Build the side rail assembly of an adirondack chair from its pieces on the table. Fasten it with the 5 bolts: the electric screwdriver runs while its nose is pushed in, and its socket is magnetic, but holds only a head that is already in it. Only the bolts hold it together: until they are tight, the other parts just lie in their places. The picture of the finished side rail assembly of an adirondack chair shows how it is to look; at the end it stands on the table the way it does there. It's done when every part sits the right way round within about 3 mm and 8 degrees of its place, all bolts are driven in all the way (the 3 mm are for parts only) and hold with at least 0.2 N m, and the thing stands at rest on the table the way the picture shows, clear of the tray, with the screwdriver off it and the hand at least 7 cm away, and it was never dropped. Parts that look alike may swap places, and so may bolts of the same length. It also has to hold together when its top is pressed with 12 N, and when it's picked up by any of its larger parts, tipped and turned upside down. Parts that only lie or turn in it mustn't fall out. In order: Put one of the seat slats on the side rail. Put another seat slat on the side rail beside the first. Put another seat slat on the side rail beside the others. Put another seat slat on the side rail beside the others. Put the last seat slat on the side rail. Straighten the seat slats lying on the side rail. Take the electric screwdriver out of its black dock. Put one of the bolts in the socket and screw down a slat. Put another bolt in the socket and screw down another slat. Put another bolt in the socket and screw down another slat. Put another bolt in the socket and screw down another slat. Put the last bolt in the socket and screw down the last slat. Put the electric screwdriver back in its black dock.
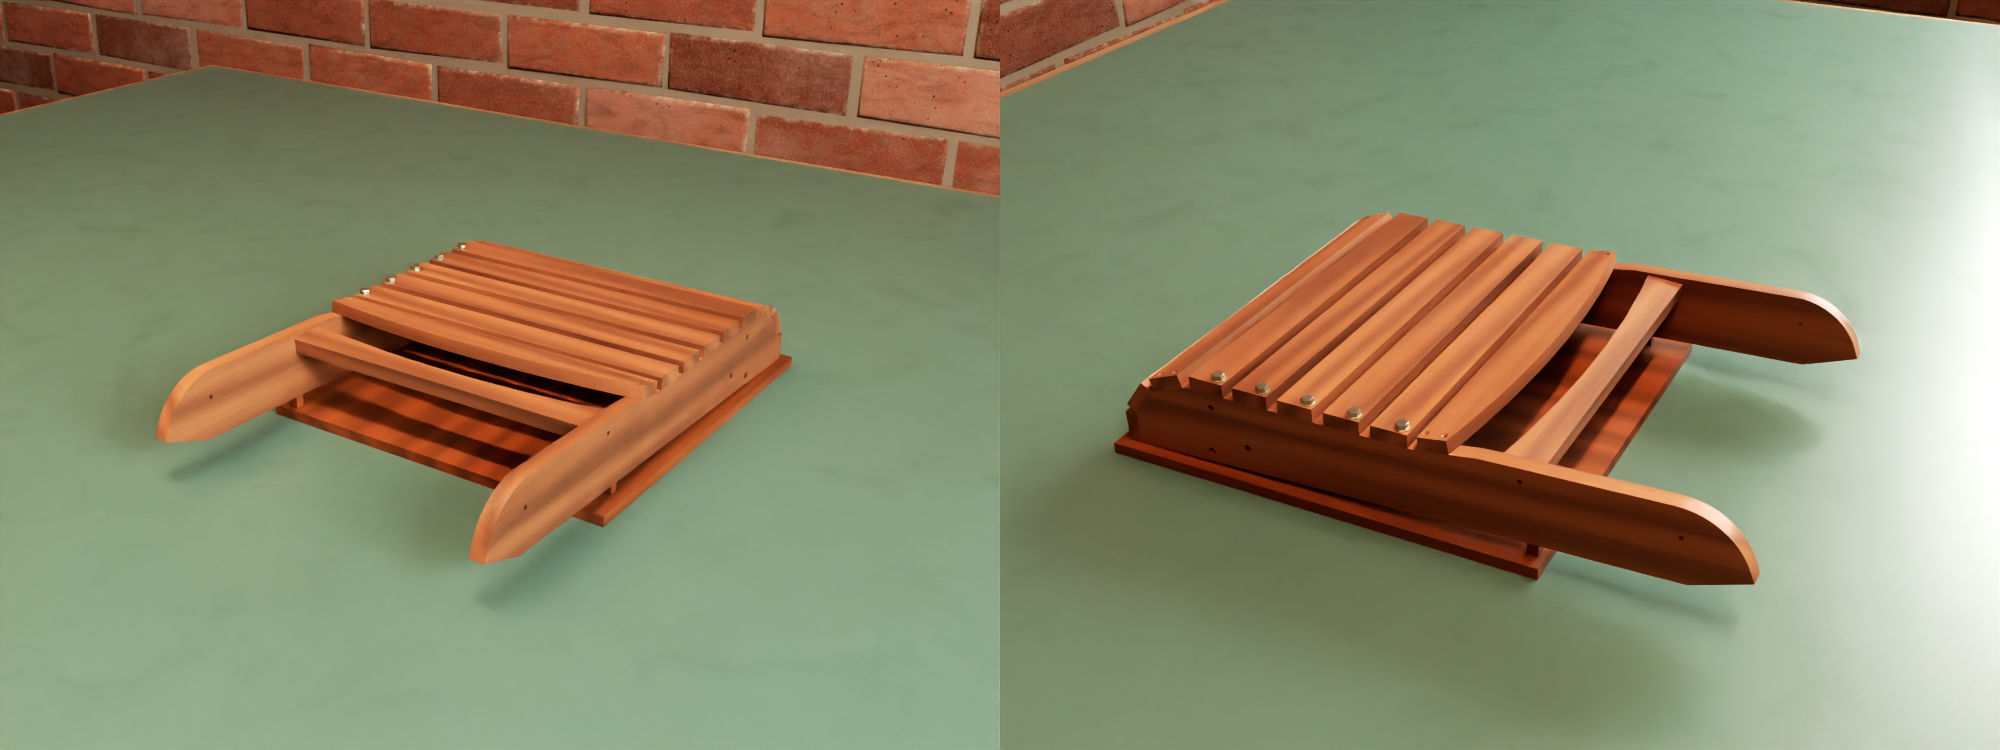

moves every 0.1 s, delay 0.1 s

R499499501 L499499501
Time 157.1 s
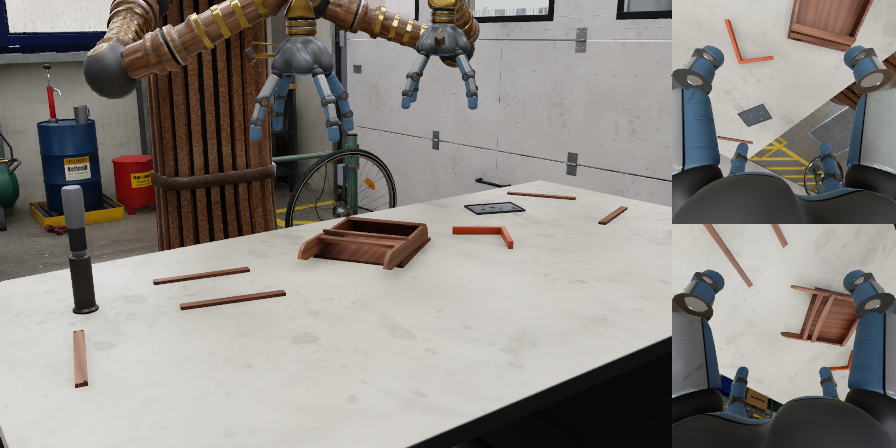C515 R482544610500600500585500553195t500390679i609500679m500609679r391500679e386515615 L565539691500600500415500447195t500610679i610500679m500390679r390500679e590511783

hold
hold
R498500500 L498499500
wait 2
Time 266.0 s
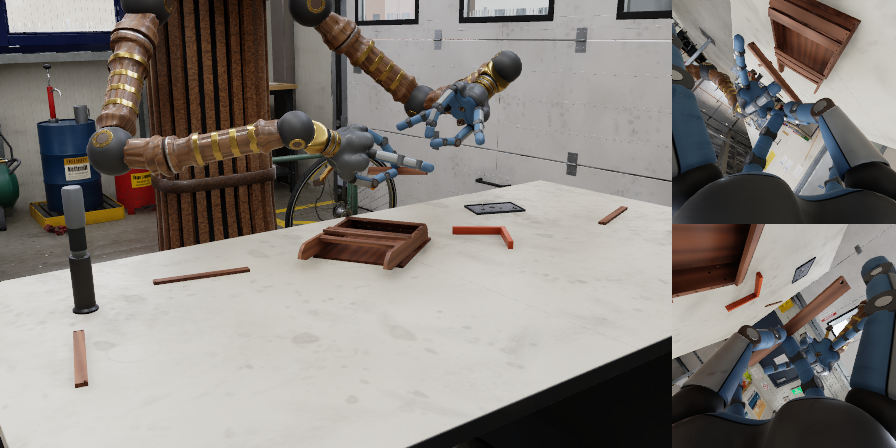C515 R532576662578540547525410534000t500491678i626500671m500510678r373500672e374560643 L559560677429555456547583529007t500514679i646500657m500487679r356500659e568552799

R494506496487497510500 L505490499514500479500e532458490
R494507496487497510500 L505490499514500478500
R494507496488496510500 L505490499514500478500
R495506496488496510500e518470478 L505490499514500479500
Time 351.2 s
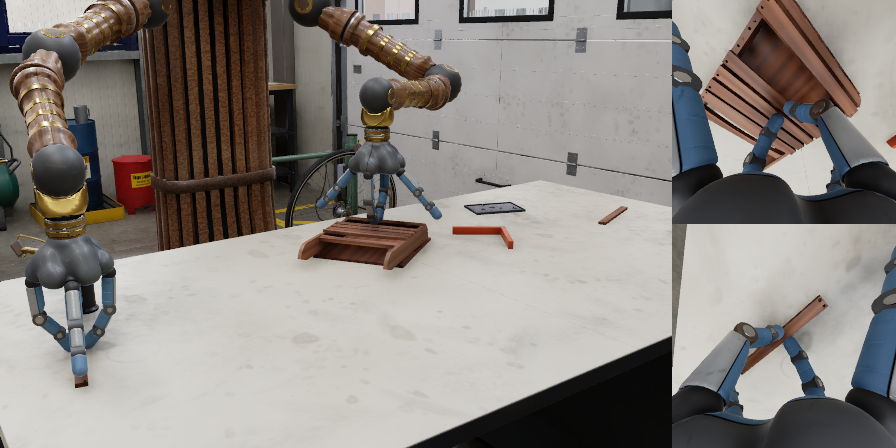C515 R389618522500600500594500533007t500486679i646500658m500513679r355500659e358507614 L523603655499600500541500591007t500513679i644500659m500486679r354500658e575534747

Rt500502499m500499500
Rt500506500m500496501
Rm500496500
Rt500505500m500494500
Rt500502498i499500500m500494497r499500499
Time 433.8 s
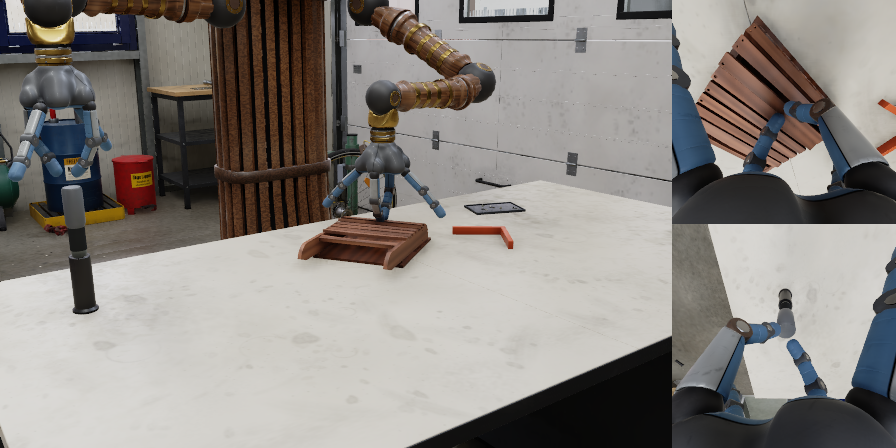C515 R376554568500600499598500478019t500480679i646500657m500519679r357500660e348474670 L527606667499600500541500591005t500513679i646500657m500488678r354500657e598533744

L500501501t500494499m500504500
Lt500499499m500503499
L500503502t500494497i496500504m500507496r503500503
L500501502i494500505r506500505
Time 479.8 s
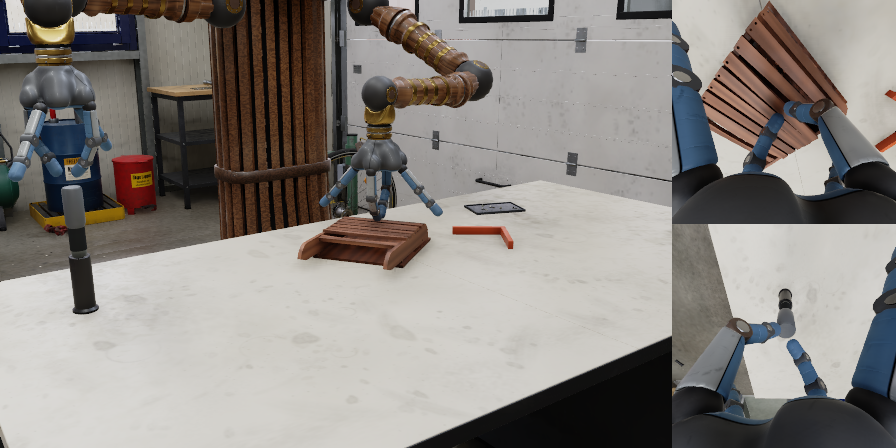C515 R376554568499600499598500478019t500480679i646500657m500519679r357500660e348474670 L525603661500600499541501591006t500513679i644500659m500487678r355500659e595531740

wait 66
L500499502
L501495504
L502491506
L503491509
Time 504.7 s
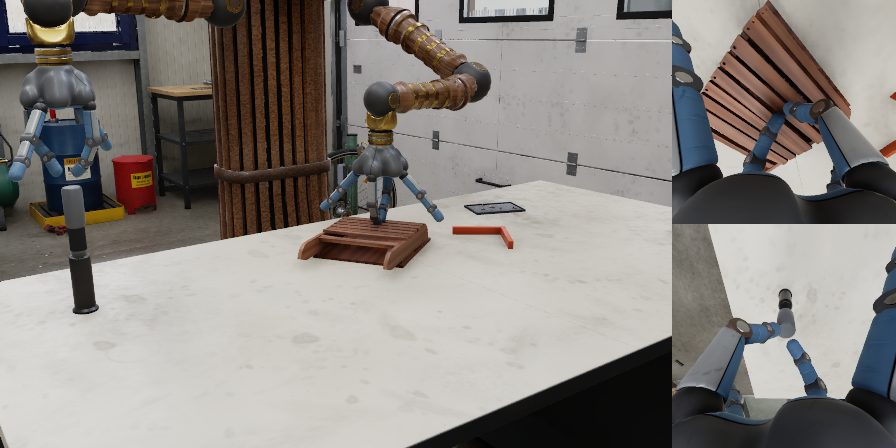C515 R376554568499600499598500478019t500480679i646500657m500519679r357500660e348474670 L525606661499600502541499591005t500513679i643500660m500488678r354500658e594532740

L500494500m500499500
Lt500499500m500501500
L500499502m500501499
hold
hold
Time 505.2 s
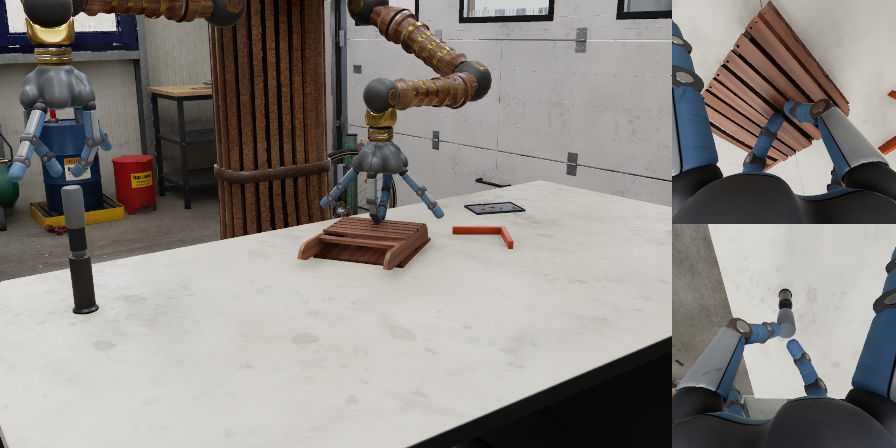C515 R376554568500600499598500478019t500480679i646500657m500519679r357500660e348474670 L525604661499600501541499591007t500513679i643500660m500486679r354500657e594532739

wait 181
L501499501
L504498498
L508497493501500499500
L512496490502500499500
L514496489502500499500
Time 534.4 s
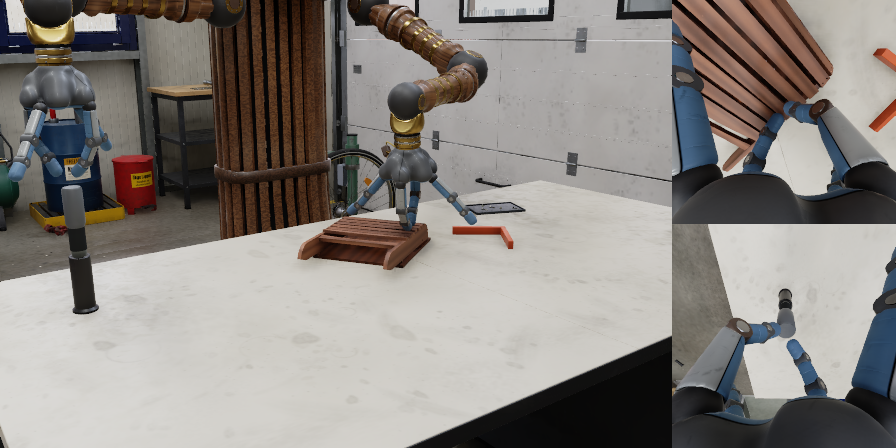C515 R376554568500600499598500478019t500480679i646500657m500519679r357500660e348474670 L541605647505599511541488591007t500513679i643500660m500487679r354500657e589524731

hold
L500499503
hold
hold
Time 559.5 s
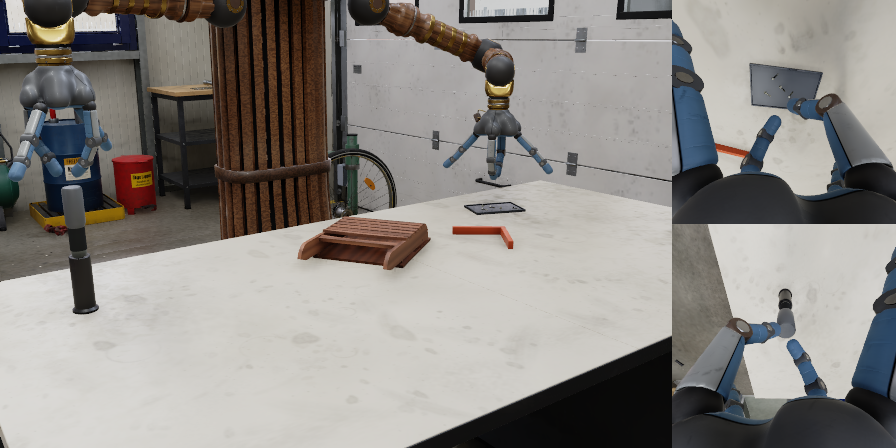C515 R376554568499600499598500478020t500480679i646500657m500520679r357500660e348475669 L614596742500600500546500589020t500520679i643500660m500481679r354500657e628519846

Rt500429503i470500518m500574502r524500515
Rt500437495i472500515m500569494r520500511
Rt500457490r511500504
Rt500479493
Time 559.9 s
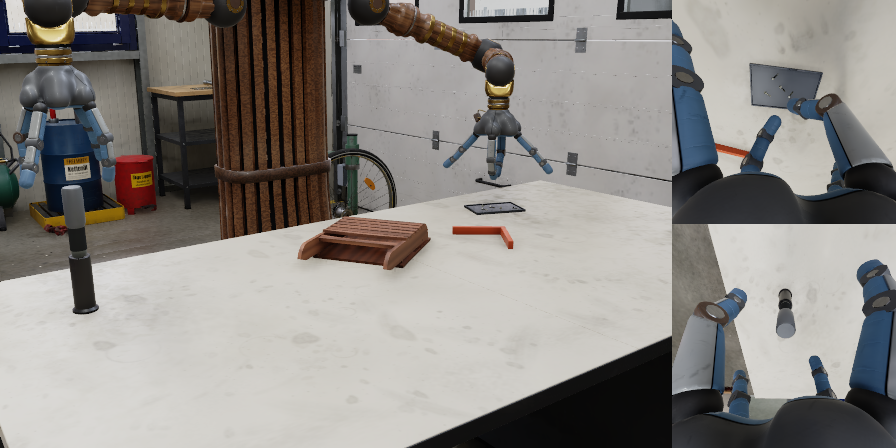C515 R376554568499600499598500478141t500419687i622500673m500579687r381500677e348475669 L614596742500600500546500589020t500520679i643500660m500481679r354500657e628519846

Rr502500498
Rm500502499
Rt500501500m500501499
Lt500506502m500494502
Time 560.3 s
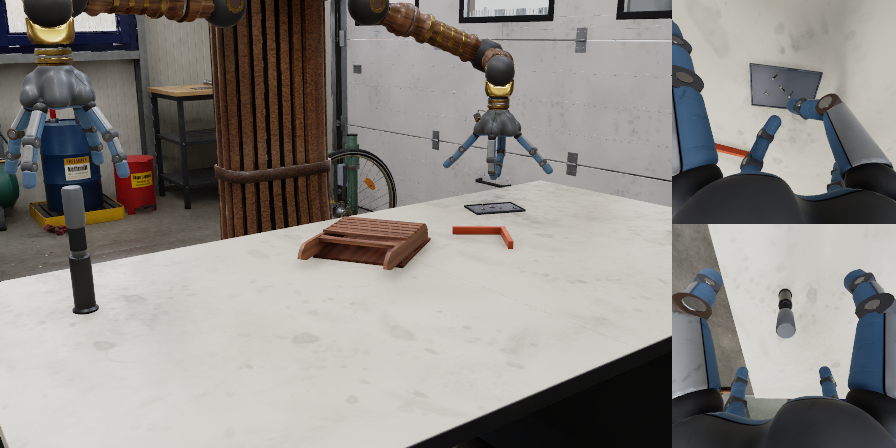C515 R376554568499600499598500478195t500388679i610500679m500609680r390500679e348475669 L614596742500600500546500589020t500520679i643500660m500481679r354500657e628519846

Lt500529508m500470508
Rt500501500 Lt500555508m500439507
Lt500569500m500425499
Lt500559492m500438492
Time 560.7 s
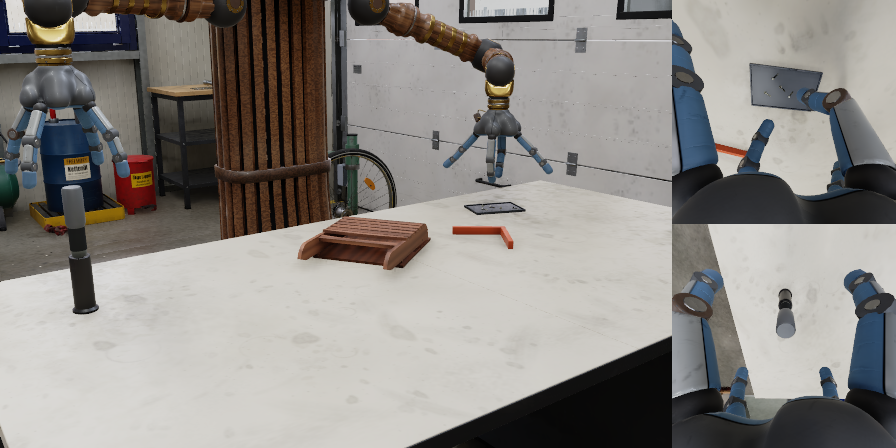C515 R376554568499600499598500478195t500390679i610500679m500610679r390500679e348475669 L614596742500600500546500589078t500550687i643500660m500452686r354500657e628519846

Lt500536491
hold
hold
hold
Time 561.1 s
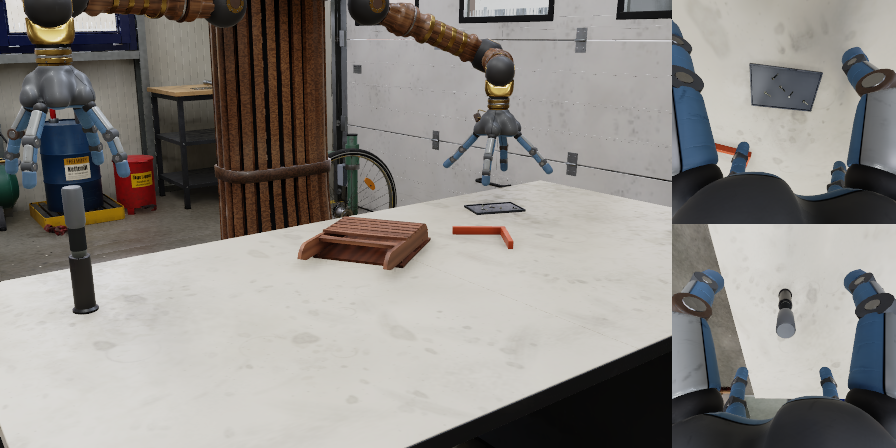C515 R376554568499600499598500478195t500390679i610500679m500610679r390500679e348475669 L614596742500600500546500589195t500609679i643500660m500392679r354500657e628519846

hold
Lt500499500
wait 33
R501500501t500503500i497500500m500497500r503500500 Lt500496500i503500497m500503500
R501507501t500509500i491500500m500491500r509500500 Lt500491500m500509500
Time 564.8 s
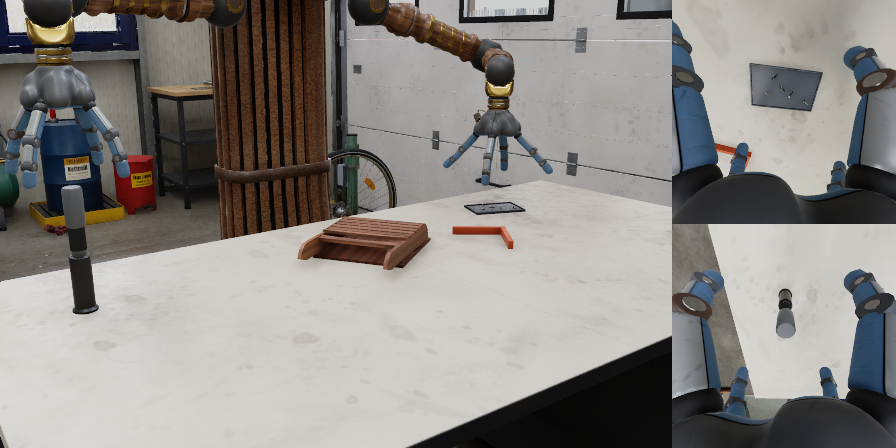C515 R376554568499600499598500478195t500390679i610500679m500610679r390500679e348475669 L614596742500600500546500589195t500609679i643500660m500391679r354500657e628519846

R502515500501500500500t500512500i489500500m500488500r512500500 L501500501t500488500m500512500
R503521500t500510500i489500500m500489500r512500500 L500501500t500490500i503500497m500512500
R503524501501500501500t500507500i489500500m500489500r512500500 L499502499t500493500m500512500
R501526501t500505500i489500500m500489500r512500500e507513495 L499502499t500495500m500512500
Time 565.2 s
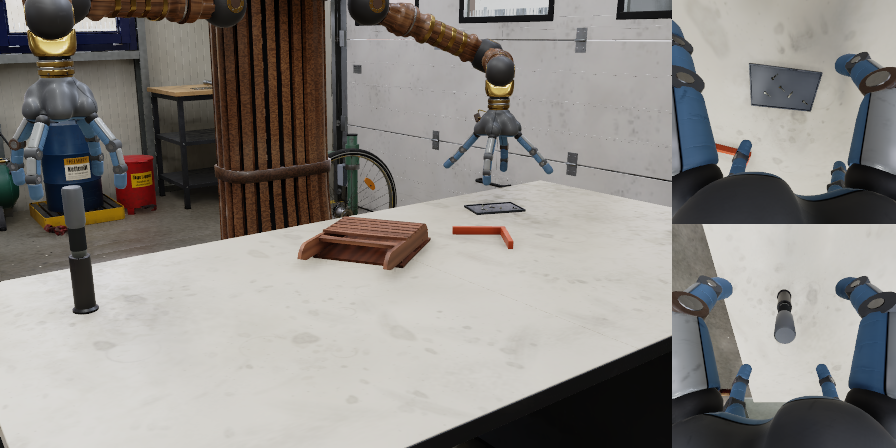C515 R377561568500600501598500479175t500403679i598500679m500597679r403500679e350479668 L615596742500600500546500589174t500597679i643500661m500403679r354500657e628519845

R500527502t500505500i489500500m500489500r512500500 L499502500t500495500m500512500e501501497
R500527502500500500500t500506500i489500500m500489500r512500500e505514496 L499504500t500494500m500512500
R500528502t500508500i489500500m500489500r512500500 L498505500t500492500m500512500
R501523499t500509500i489500500m500489500r512500500 L499503499t500492500m500512500
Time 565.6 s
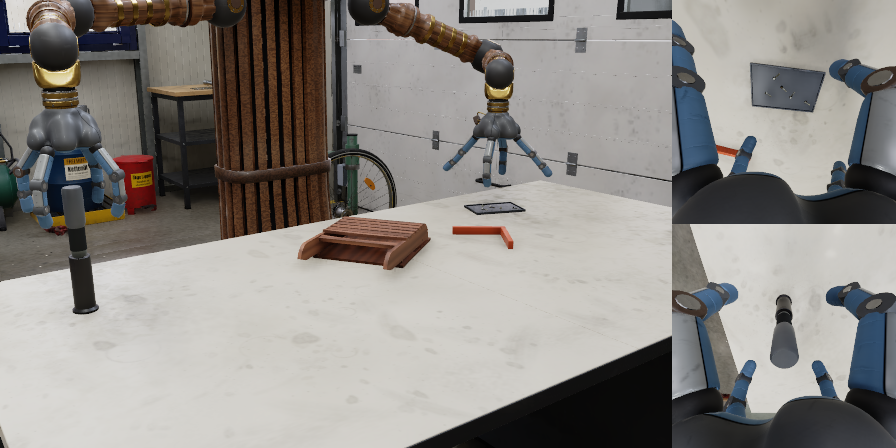C515 R377574568499600502598501478154t500410679i584500679m500584679r418500679e352486666 L614598741500600500546500589152t500590679i642500661m500418679r354500657e628521844

R501526501t500509500i489500500m500488500r512500500 L498505499t500491500m500512500
R500525501t500509500i489500500m500488500r512500500 L497506499t500492500m500512500
R500522501t500509500i488500500m500488500r512500500e506511497 L496506499t500492500m500512500
R500516502t500509500i488500500m500488500r512500500 L496507499t500492500m500512500
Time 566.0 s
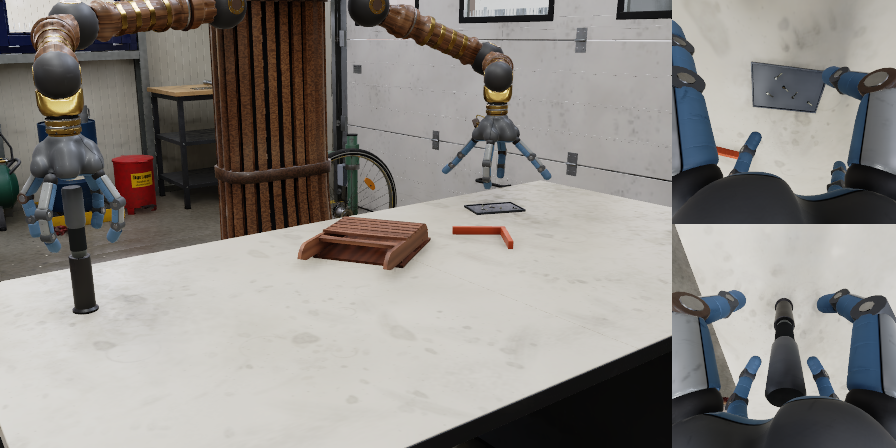C515 R377585567499600502598501479129t500421679i571500679m500570679r432500679e354492665 L613600740500600500546500589126t500579679i642500661m500433679r354500657e628522843

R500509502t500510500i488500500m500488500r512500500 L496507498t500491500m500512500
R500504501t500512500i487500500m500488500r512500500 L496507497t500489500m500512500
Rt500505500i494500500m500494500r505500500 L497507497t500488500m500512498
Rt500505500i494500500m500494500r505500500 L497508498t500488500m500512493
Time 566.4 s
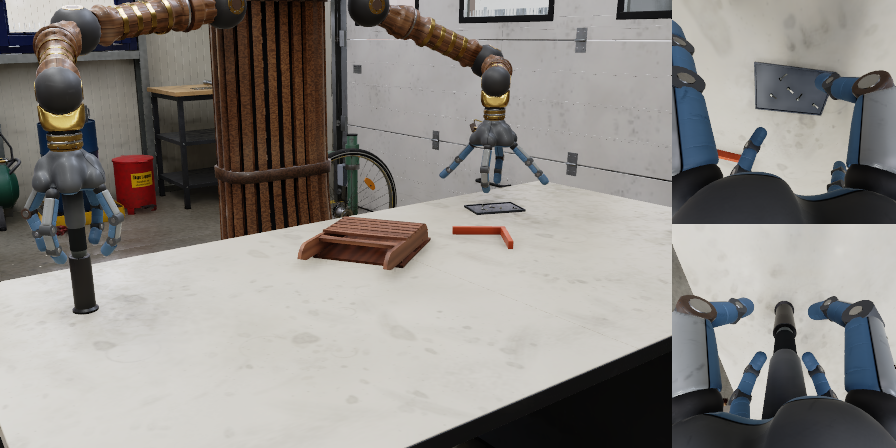C515 R377591567499600502598501478101t500434679i556500679m500555679r447500679e354494665 L611603739500600500546500589100t500567679i642500661m500447679r354500657e628524842

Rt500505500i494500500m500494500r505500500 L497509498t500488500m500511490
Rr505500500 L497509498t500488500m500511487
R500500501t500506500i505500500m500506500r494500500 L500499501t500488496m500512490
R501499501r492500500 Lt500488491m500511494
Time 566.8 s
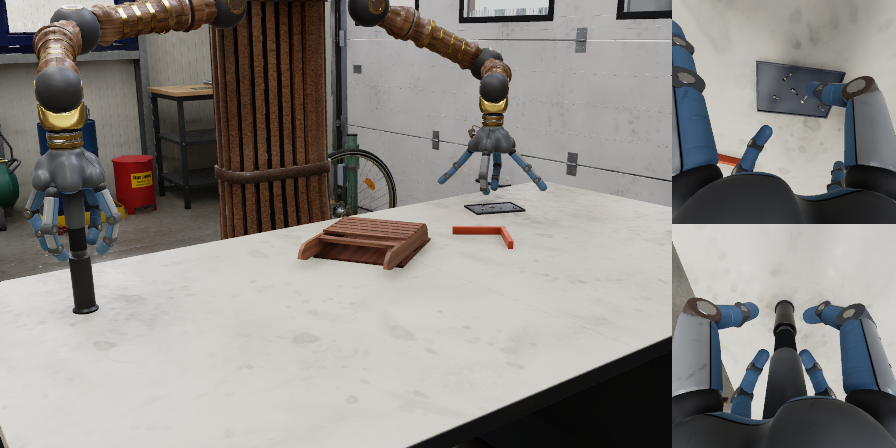C515 R377591567499600501598501478088t500441679i549500679m500548679r453500679e354494665 L610607737500600500546500589069t500551679i642500661m500463668r354500657e627526840

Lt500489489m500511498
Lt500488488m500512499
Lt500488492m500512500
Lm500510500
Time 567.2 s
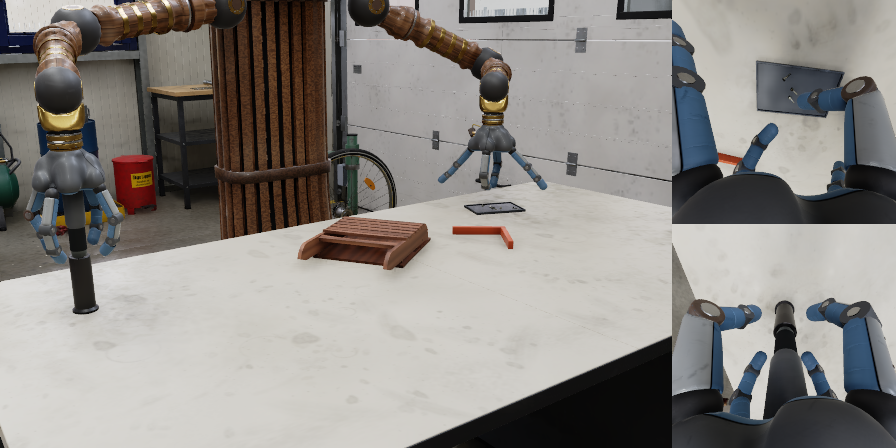C515 R377591567499600502598501478091t500445679i555500679m500556679r445500679e354494665 L610606738500600500546500589040t500536667i642500661m500476663r354500657e627526840

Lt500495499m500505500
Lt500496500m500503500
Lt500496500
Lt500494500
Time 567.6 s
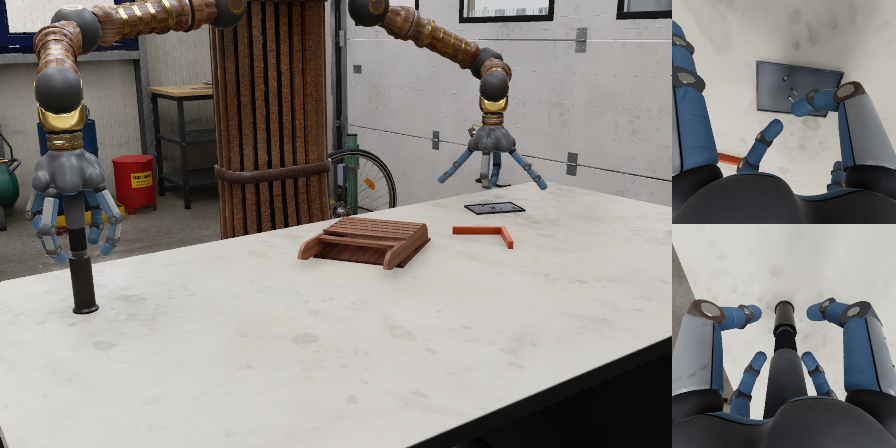C515 R377591567499600502598501478091t500445679i556500679m500556679r445500679e355494665 L610606738500600500546500589022t500526663i642500661m500485663r354500657e627526840

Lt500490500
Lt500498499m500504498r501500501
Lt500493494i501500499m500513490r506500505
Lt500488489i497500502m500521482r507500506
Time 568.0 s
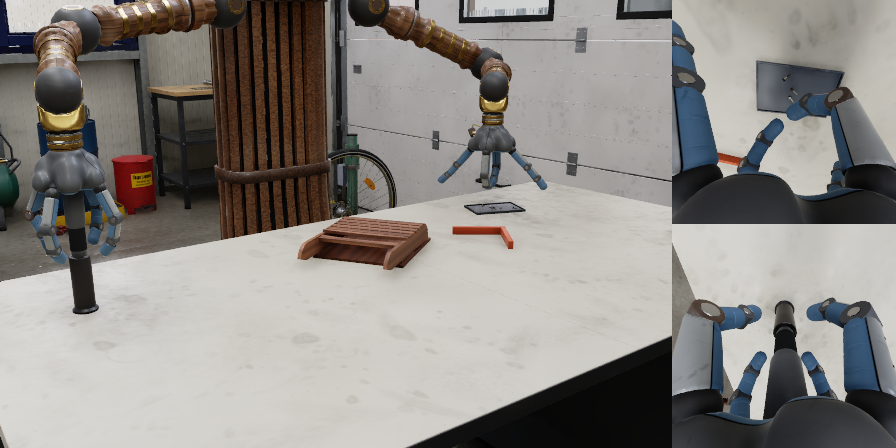C515 R377591567499600502598501478091t500445679i556500679m500556679r445500679e355494665 L610606738500600500546500589011t500518663i642500661m500487663r354500657e627526840

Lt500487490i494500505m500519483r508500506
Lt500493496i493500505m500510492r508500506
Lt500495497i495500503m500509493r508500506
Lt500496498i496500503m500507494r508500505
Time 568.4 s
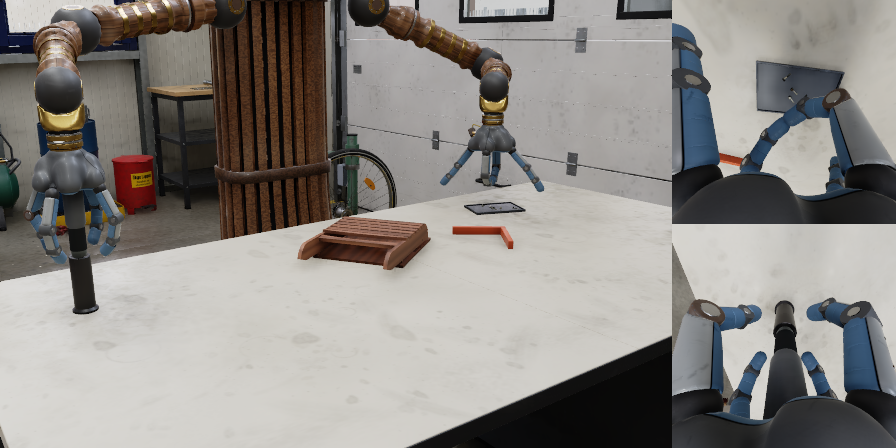C515 R377591567499600502598501478091t500445679i556500679m500556679r445500679e355494665 L610606738500600500546500589000t500512657i634500667m500497655r363500665e627526840

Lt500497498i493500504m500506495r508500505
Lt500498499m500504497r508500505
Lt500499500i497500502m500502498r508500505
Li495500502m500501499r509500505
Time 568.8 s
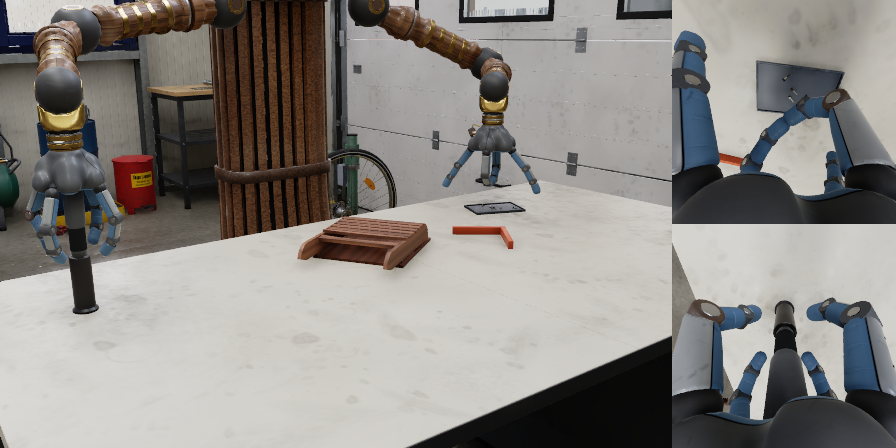C515 R377591567499600502598501478091t500445679i556500679m500556679r445500679e355494665 L610606738500600500546500589000t500512657i626500672m500497655r373500671e627526840

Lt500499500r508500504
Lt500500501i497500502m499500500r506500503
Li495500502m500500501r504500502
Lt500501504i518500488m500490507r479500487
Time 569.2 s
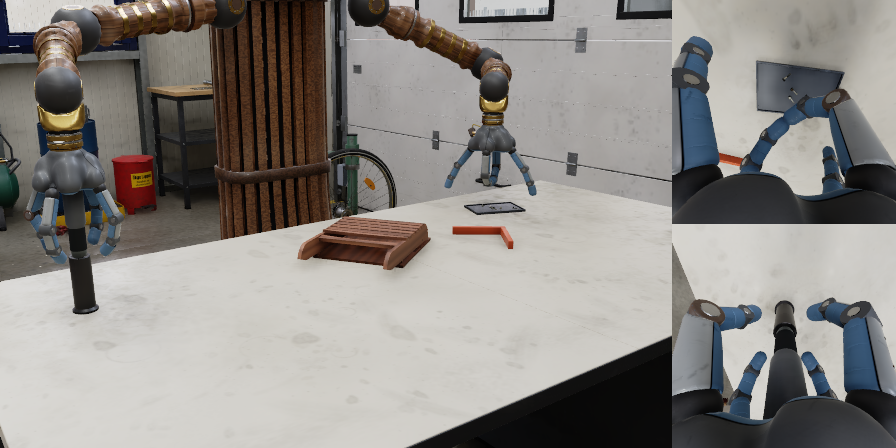C515 R377591567499600502598501478091t500445679i556500679m500556679r445500679e355494665 L610606738500600500546500589000t500513659i622500674m500496656r382500676e627526840

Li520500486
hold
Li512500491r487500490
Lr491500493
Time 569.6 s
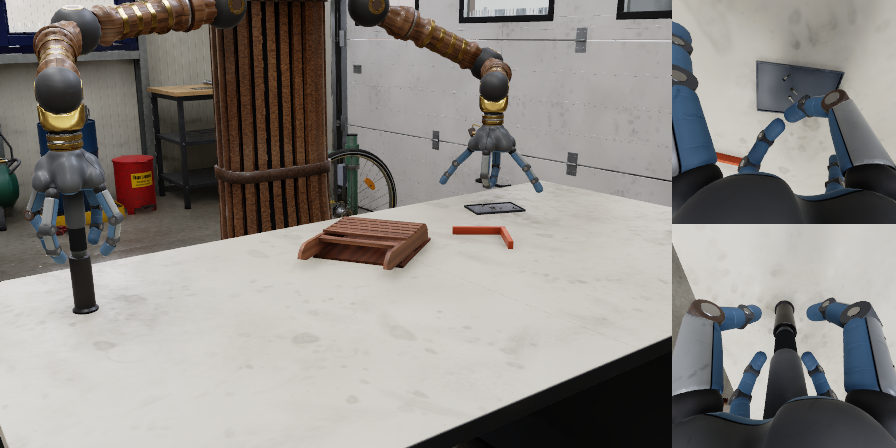C515 R377591567499600502598501478091t500445679i556500679m500556679r445500679e355494665 L610606738500600500546500589007t500514663i639500663m500488662r363500665e627526840

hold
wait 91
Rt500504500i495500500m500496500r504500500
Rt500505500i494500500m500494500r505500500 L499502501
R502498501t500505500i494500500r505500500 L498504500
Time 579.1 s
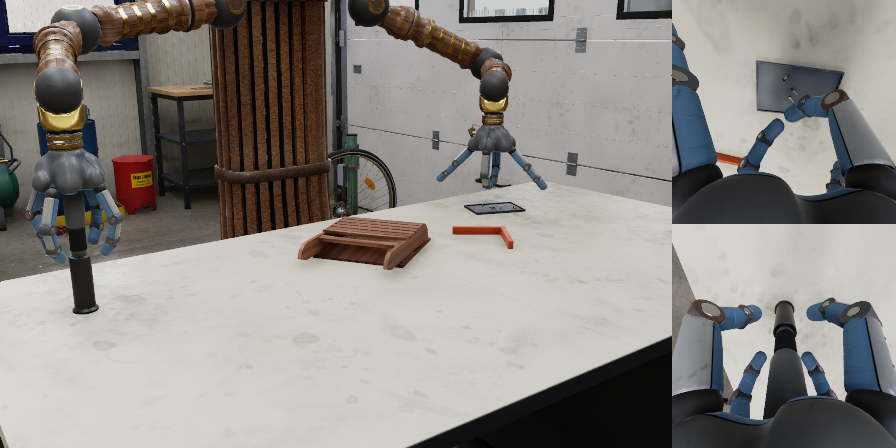C515 R377591567499600502598501478090t500446679i555500679m500555679r445500679e355494665 L610606738500600500546500589008t500514663i646500658m500487663r354500658e627526840

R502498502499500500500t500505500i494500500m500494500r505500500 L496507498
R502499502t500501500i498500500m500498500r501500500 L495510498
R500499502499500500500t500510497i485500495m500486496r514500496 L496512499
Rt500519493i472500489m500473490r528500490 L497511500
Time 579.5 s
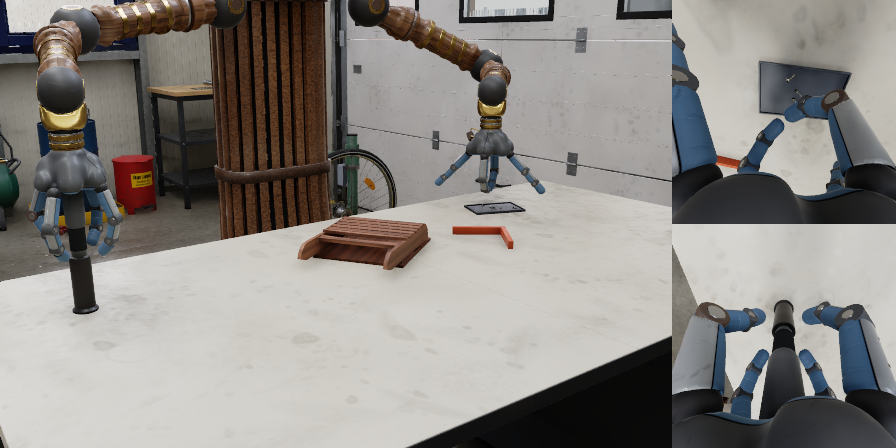C515 R377591567499600501598501478077t500452679i548500679m500549679r451500679e354494665 L608610737500600500546500589008t500514663i646500658m500487663r354500658e627528839

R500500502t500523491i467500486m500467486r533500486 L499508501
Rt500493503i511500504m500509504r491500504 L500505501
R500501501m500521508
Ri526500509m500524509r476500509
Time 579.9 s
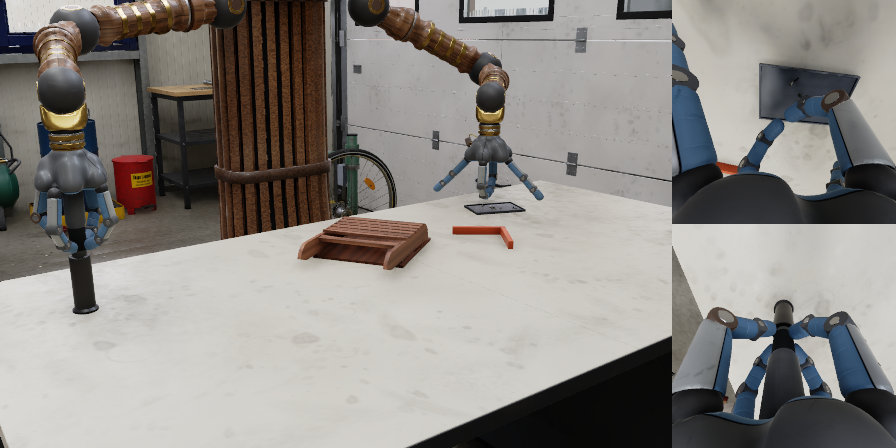C515 R377591567499600500598501479035t500469673i524500671m500524671r475500671e354495666 L608613737500600500546500589008t500514663i646500658m500487663r354500658e626530839

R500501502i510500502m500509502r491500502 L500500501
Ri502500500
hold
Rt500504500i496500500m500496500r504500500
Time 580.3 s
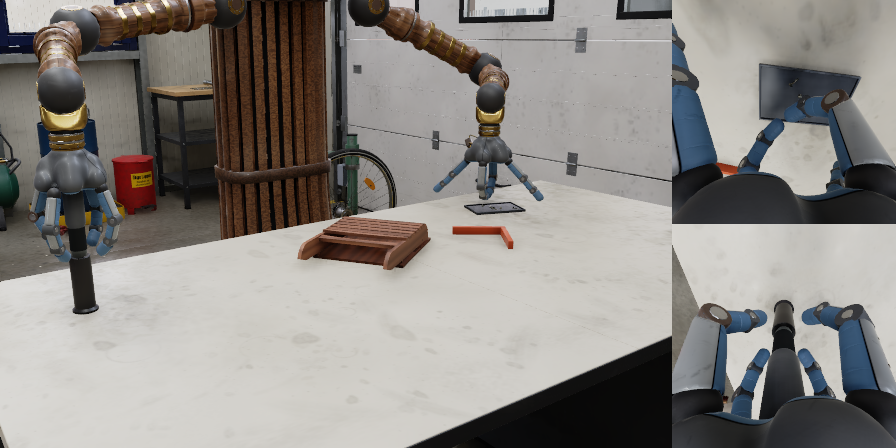C515 R377591568499600500598501479072t500454679i547500679m500546679r454500679e354495666 L608614737500600500546500589008t500514663i646500658m500487663r354500658e626530839

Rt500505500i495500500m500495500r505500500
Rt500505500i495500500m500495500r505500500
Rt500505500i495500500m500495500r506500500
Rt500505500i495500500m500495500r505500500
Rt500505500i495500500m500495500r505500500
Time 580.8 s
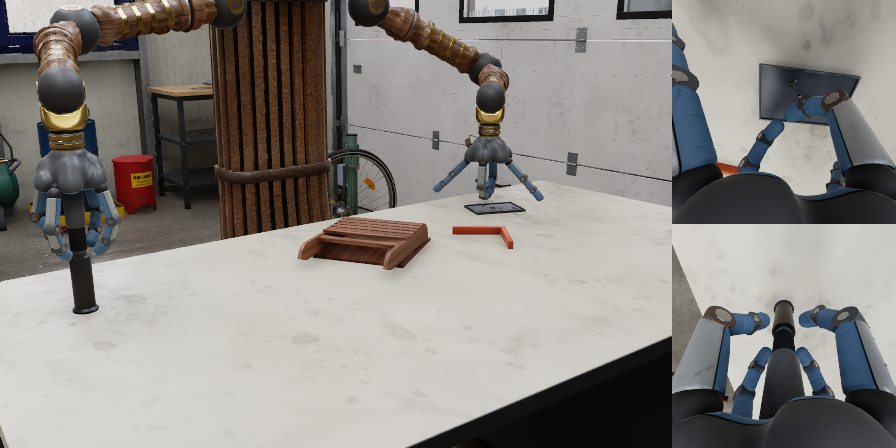C515 R377591568499600500598501479062t500459679i542500679m500541679r459500679e354495666 L608614737500600500546500589008t500514663i646500658m500487663r354500658e626530839

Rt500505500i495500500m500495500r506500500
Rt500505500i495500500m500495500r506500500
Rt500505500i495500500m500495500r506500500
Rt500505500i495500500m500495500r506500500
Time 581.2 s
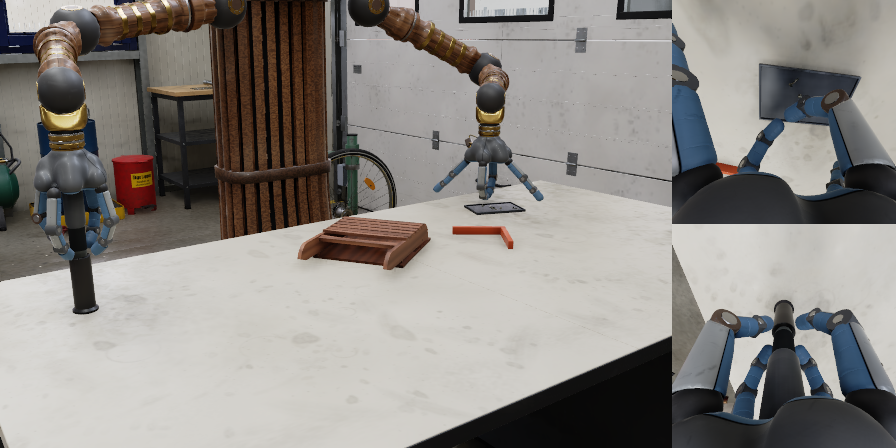C515 R377591568499600500598501479048t500467679i535500679m500535679r466500679e354495666 L608614737500600500546500589008t500514663i646500658m500487663r354500658e626530839

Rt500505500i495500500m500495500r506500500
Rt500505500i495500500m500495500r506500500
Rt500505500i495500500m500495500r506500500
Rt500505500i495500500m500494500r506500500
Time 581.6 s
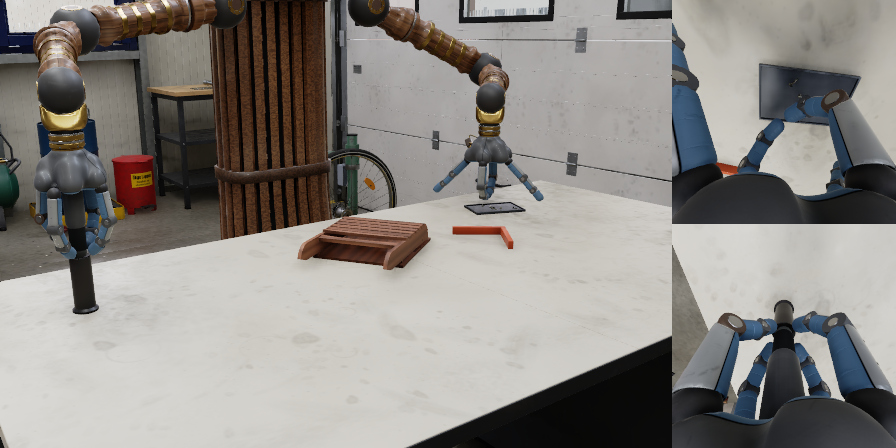C515 R377591568499600500598501479036t500473679i530500679m500529679r473500679e354495666 L608614737500600500546500589008t500514663i646500658m500487663r354500658e626530839

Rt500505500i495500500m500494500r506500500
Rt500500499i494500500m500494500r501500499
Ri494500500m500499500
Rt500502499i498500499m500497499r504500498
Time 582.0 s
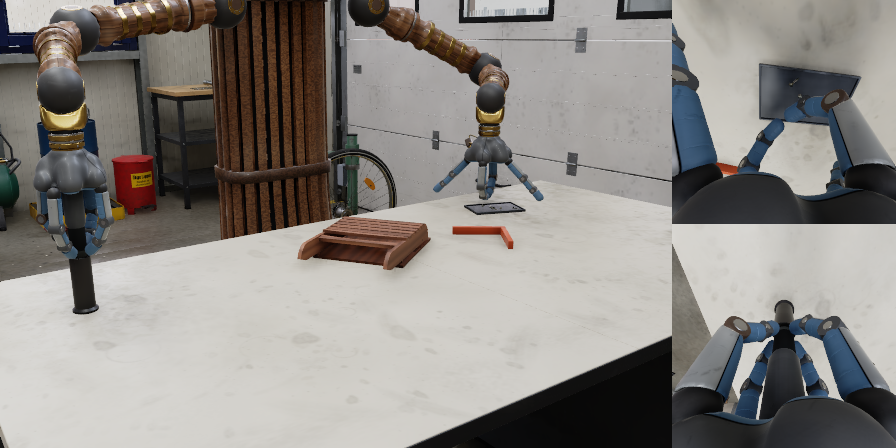C515 R377591567499600500598501479027t500477680i524500679m500524680r477500680e354495666 L607614737500600500546500589008t500514663i646500658m500487663r354500658e626530839

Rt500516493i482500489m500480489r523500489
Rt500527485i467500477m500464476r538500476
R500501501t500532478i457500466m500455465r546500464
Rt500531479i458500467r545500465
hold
